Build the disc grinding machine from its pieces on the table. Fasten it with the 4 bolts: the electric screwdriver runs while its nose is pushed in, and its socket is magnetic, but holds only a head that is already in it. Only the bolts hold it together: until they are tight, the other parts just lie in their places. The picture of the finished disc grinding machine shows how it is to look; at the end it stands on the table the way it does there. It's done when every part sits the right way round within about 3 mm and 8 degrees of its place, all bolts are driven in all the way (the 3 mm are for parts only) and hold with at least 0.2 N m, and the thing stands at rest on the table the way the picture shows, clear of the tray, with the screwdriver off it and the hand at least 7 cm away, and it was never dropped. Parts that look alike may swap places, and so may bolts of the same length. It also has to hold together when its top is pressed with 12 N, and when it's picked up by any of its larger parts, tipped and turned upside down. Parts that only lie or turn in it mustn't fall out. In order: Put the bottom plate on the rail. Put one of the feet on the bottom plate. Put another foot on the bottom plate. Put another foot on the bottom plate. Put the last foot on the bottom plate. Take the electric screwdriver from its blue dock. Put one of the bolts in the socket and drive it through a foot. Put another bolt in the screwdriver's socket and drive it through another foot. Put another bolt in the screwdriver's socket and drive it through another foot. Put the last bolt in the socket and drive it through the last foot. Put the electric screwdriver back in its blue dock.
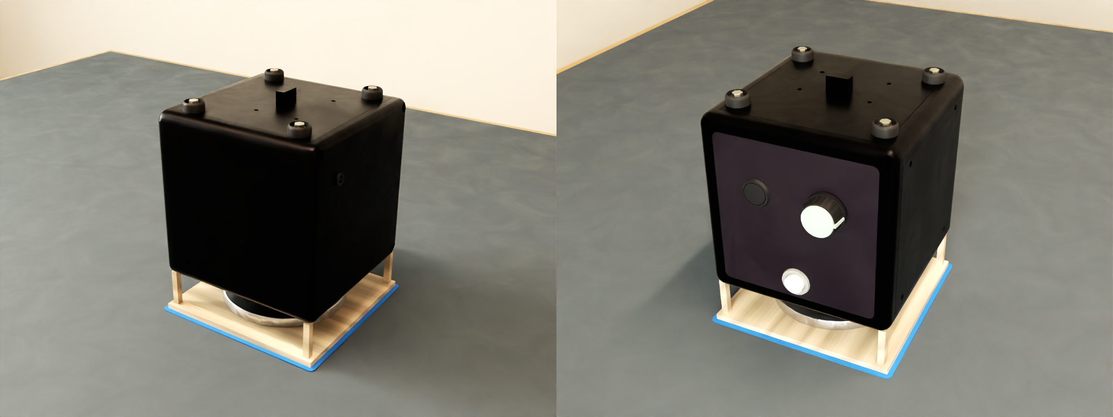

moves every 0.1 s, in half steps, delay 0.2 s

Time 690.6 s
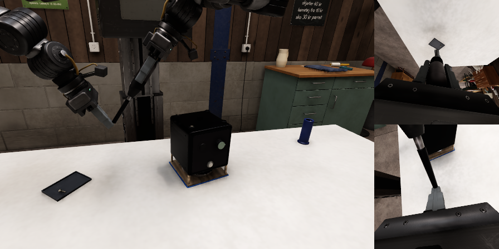C524 R446564395548585521532505405000e354486385 L468532400446583485501483401036e562475434

hold
hold
hold
hold
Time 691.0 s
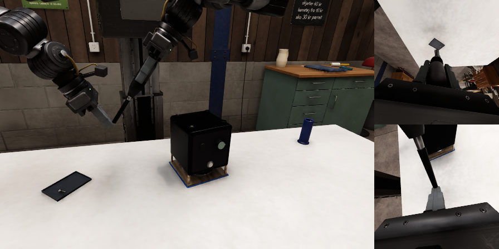C524 R446564395548585521532506405000e354486385 L468532400446583486501484401036e562475434

hold
R500498500
hold
hold
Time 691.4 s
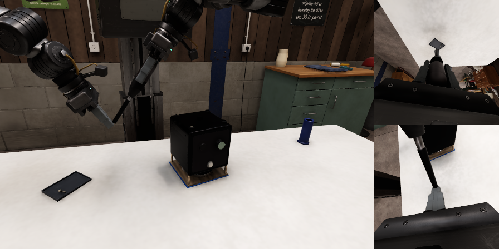C524 R446564395548585521532505405000e354486385 L468532400446583486501484401036e562475434

hold
hold
hold
hold
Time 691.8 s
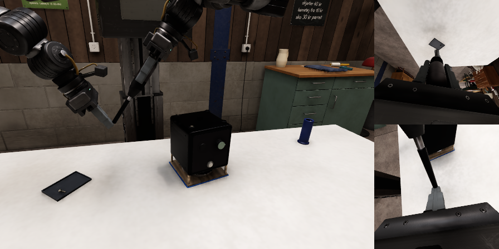C524 R446564395548585521532505405000e354486385 L468532400446583486501484401036e562475434

hold
hold
hold
hold
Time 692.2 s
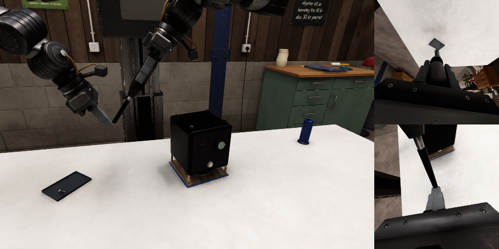C524 R446564395548585521532505405000e354486385 L468532400446583485501483401036e562475434

hold
hold
hold
hold
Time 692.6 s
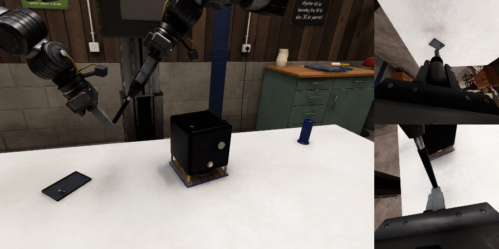C524 R446564395548585521532505405000e354486385 L468532400446583486501484401036e562475434

hold
hold
hold
hold
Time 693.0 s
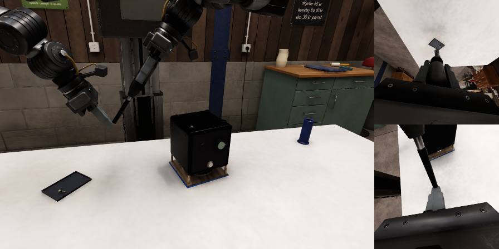C524 R446564395548585521532505405000e354486385 L468532400446583486501483401036e562475434

hold
hold
hold
hold
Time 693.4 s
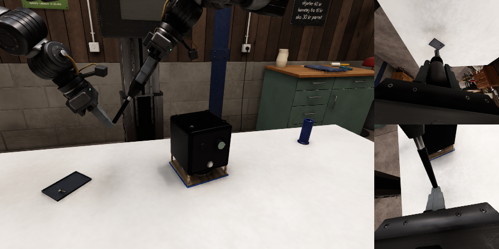C524 R446564395548585521532505405000e354486385 L468532400446583486501484401036e562475434

hold
hold
hold
hold
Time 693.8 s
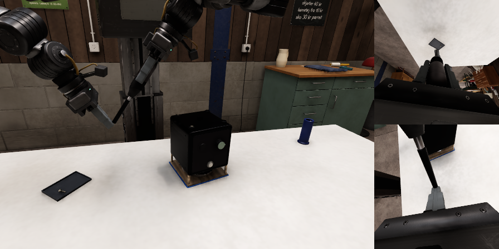C524 R446564395548585521532505405000e354486385 L468532400446583486501484401036e562475434

hold
hold
hold
hold
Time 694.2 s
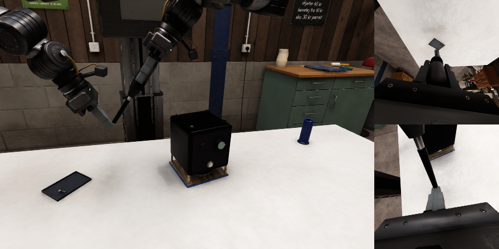C524 R446564395548585521532506405000e354486385 L468532400446583486501483401036e562475434

hold
hold
hold
hold
